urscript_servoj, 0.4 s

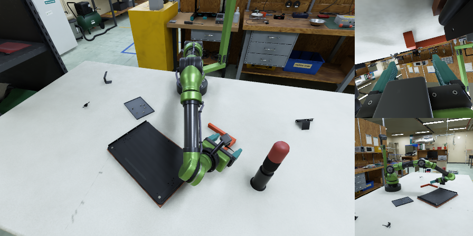R joints 34 73 5 48 -25 148 -18, 428 -123 55, -30 87 -40, -95 -30 8, 81. Camera 678 -441 542, -65 33 -69, 47 88 -2
servoj([0.6008, 1.2743, 0.0931, 0.8461, -0.4412, 2.5755, -0.3067])
rq_move(35)

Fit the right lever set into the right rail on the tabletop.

servoj([0.6009, 1.3119, 0.1021, 0.8301, -0.4408, 2.5867, -0.3123])
